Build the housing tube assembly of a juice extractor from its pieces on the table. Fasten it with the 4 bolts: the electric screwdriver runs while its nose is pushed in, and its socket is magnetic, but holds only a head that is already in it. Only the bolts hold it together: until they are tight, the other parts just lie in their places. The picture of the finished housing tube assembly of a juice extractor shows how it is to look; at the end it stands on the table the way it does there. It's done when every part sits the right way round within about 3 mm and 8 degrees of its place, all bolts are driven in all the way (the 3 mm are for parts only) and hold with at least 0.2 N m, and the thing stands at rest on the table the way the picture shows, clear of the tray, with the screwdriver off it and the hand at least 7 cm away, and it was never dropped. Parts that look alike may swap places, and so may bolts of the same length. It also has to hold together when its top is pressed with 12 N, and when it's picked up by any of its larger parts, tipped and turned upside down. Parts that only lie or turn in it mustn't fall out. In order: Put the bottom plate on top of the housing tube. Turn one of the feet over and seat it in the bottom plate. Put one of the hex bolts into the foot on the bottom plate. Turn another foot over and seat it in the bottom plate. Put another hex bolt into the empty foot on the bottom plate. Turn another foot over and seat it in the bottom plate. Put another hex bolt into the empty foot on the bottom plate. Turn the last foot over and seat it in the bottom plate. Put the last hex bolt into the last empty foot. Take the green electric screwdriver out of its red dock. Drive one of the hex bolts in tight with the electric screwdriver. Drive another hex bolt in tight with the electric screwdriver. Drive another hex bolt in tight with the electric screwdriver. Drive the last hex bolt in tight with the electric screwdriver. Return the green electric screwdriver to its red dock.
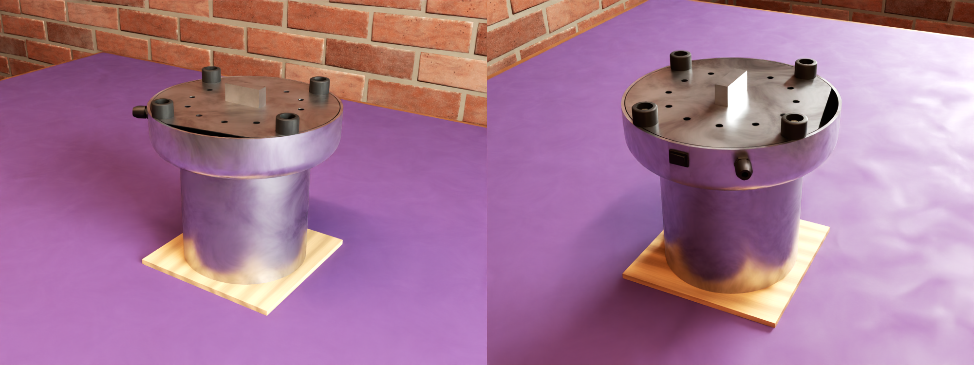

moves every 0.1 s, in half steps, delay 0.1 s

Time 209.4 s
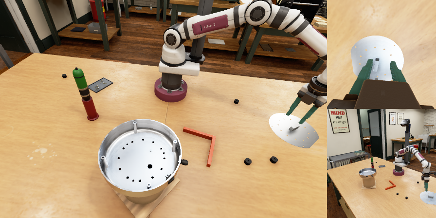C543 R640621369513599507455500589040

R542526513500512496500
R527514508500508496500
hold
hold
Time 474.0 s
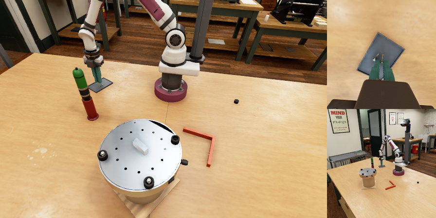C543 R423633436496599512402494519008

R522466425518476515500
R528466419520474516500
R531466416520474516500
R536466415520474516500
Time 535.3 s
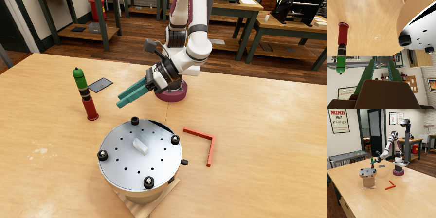C543 R468583348415552487501477403030

R458494550485534490500
R458494550485534488497
R460494551485536488507
R462494550485536490500
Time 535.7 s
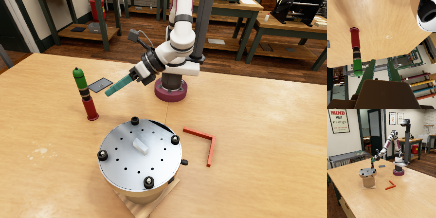C543 R460582359419558501476467409027

R464496551485534490500
R463496553485534490500
R465496553485534490500
R468494552485534490497
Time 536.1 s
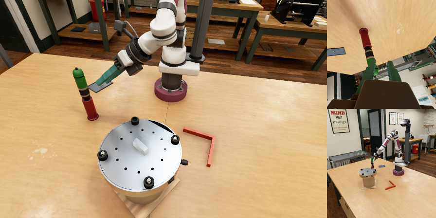C543 R454582368424564512454461420027

R468494552485534490500
R469494555485534490495
R471494555485534490500
R473496556485536490500
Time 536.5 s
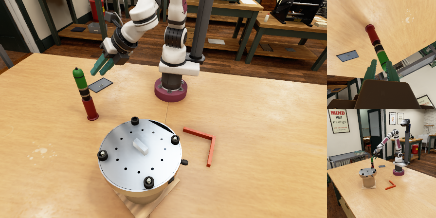C543 R448581378434572521434457438022

R473502556487536489500
R473512556487534489500
R473526556485534490500
R473540554485534490497
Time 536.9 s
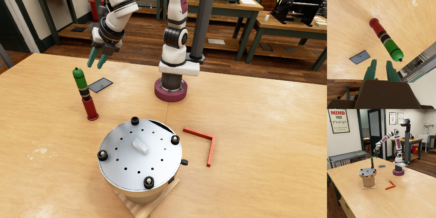C543 R442582389446580527418458461022

R475550555485534490507
R477558556485534490500
R479560556485534490500
R482560555485534488500
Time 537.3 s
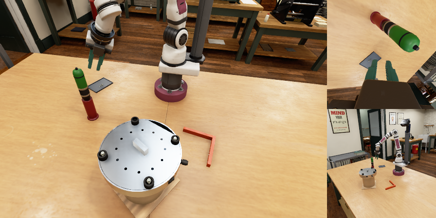C543 R437591400460587529408462488019

R483560558485534488500
R483560558485534490500
R483560558485534490500
R484558556486532491500
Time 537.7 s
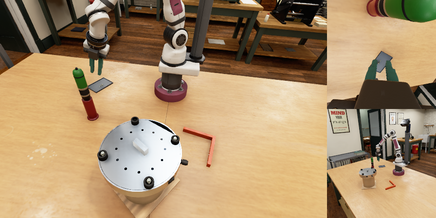C543 R434604411475593526406470515019

R485560556486532491500
R485562556485534490500
R486564555485534488500
R486564555485534488500
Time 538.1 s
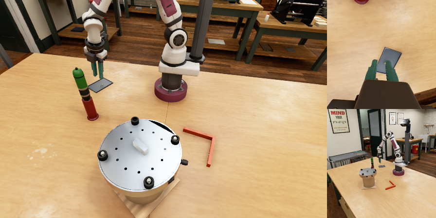C543 R430617423489598519411482543019

R489564553485534490500
R489560552486532491500
R490554545488528491500
R492544538489524494500
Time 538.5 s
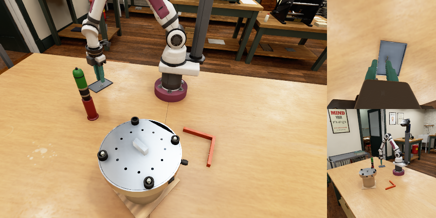C543 R427630433501600509423495563019

R494532528493516495500
R496520516496510499500
R500508506498504499500
hold
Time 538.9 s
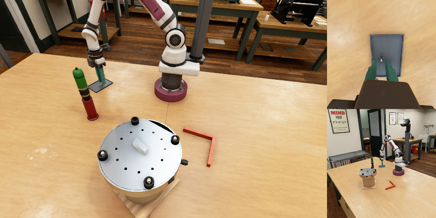C543 R426635438505600504430501571019

R499500502
hold
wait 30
R500502500500502500497
R500504500
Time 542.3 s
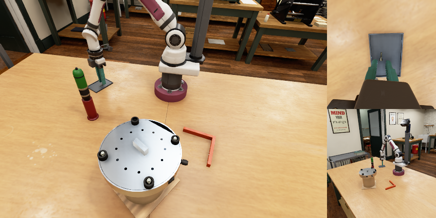C543 R426636438505600504430501572019

R502508501500502500496
R503512499
R503514499
R503512499500502500500
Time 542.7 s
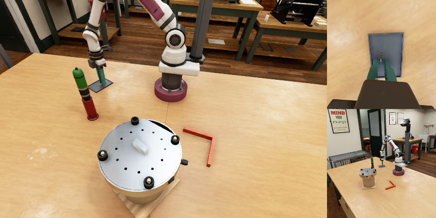C543 R426638438505600504431501572014

R500508500
R500506500
R500502500500500500503
R500502500500500500497
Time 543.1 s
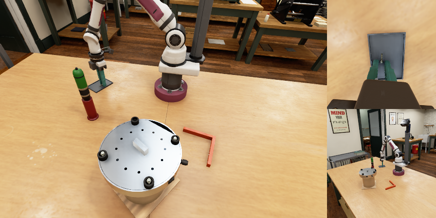C543 R426639438505600504432501573014

hold
hold
hold
hold
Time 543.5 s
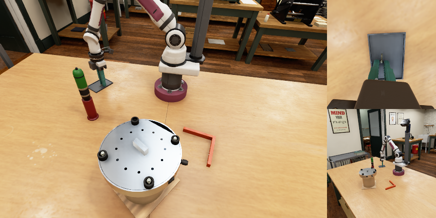C543 R427639438505600504432501573011

hold
hold
hold
hold
hold
hold
hold
hold
R500502500500500500489
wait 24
R500500500
R500496500
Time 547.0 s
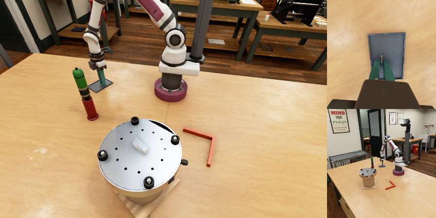C543 R427639438505600504432501573008

R502484494501500498500
R506472489501502496500
R513460477504506489500
R523450462506510483500
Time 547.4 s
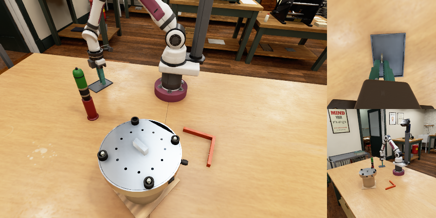C543 R427635436507600504433501574008

R533440446507514475500
R542432434509516469500
R545428429510518467500
R546426428509518465500
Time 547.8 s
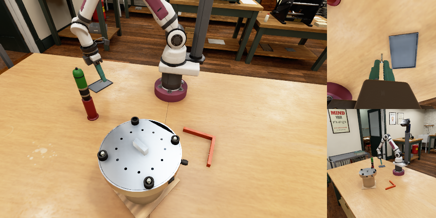C543 R435622425524597510441507580008

R546426428509520465500
R545424429509520465500
R545424429509520465500
R547424426510520463500
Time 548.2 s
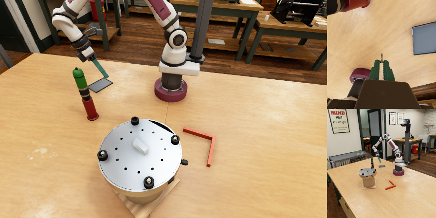C543 R444606410546588512454512588008

R547430426511518464500
R546438428511518464500
R547446426509520465500
R548450424509522465500
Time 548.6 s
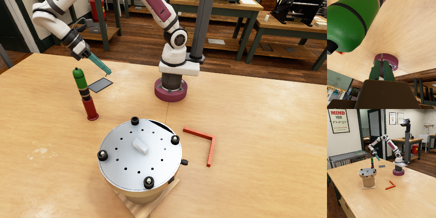C543 R453592396567573512469513594008

R548454422509520465500
R546458421511520464500
R545466419511520464500
R543474418511522466500
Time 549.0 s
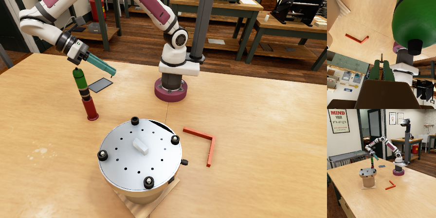C543 R463582378585552506487510599008

R543484420509522465500
R542492422509522465500
R540498421511520466500
R538498420511520466500
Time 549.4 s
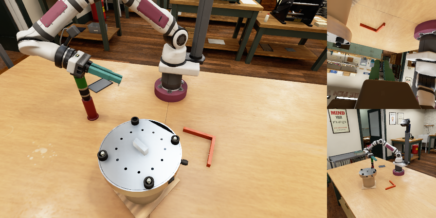C543 R472580361595531497502504600008

R534500427509520469500
R528500436508518473500
R522500453505514481500
R514500469505510487500
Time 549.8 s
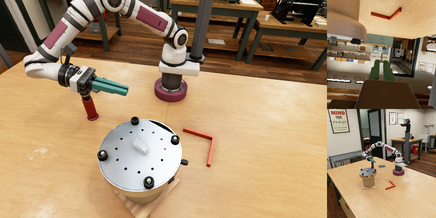C543 R478580349598514489512496599008

R506500483503506493500
hold
hold
hold
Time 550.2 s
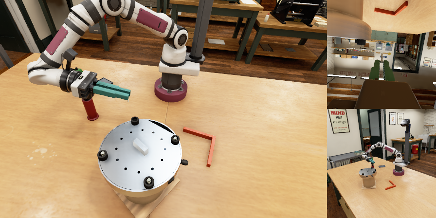C543 R479580346599510486515494599008

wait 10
R503500499
R504500495
R507502488
R510502478
R514502469
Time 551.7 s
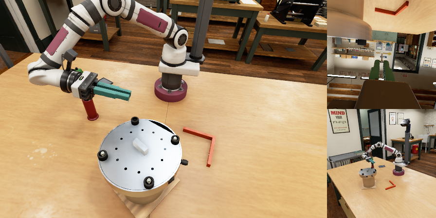C543 R480580345599510486514494599008

R518502458
R522504453
R519506456
R513508464
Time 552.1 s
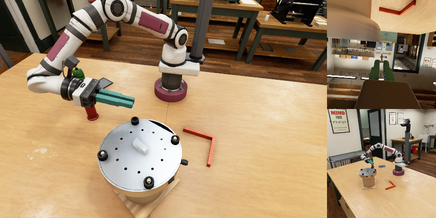C543 R484581337599510487514494599008

R509510476
R505512487
R500512494
R499512497
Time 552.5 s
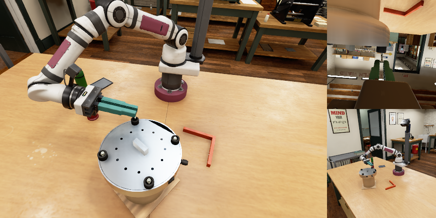C543 R486583332599510486515494599008

R499508497
R500504500
R500502500
hold
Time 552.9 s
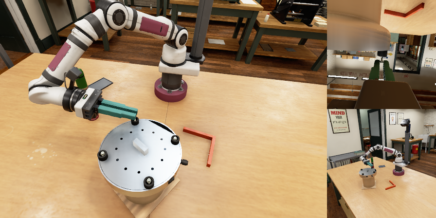C543 R486585331599510486515494599008

hold
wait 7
R500500500501500503500
R500500500500500504500
hold
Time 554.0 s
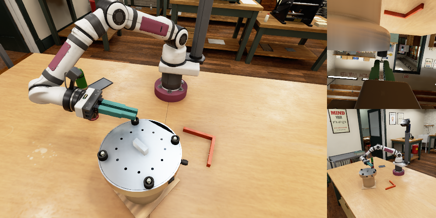C543 R486585331598511486515494599008

hold
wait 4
R500502500
R500504500
R500504500
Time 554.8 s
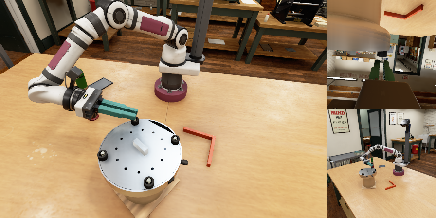C543 R486585331598512486515494599008

hold
R500502500
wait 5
R500502500
hold
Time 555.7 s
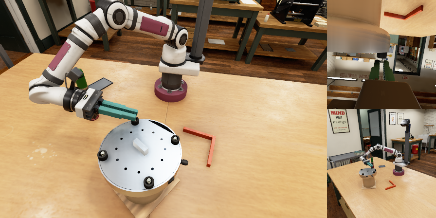C543 R486586331598512486515494599008

hold
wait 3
R498502499503500499500
R498504499503500497500
R500504500
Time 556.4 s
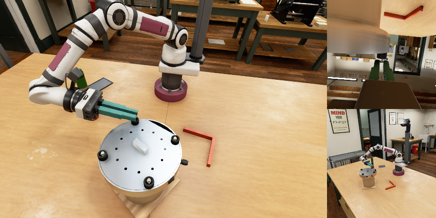C543 R485586331598511486515494599008

hold
R500502500
hold
hold
hold
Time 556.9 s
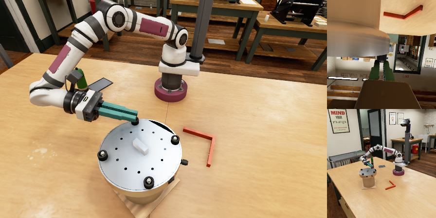C543 R485587331598511486515493599008

R500500500500500500517
hold
hold
hold
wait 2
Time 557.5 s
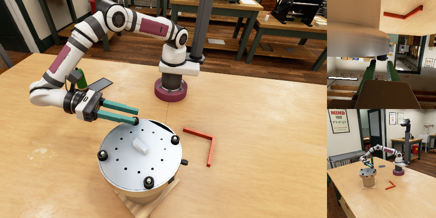C543 R485587331598510486515493599025

hold
hold
hold
hold
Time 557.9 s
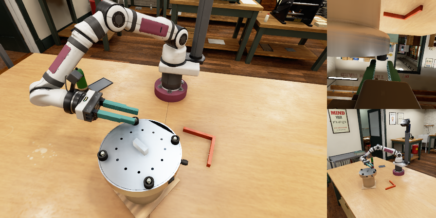C543 R485587331598510486515493599025

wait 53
R500498500
R500496500
R500492500
R499486502
R496484505500500504505
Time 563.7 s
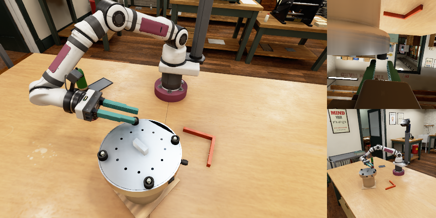C543 R485586331598510486515493599025

R493484508502500511500
R486488514504500518500
R482494521504500525500
R476500525504500529504
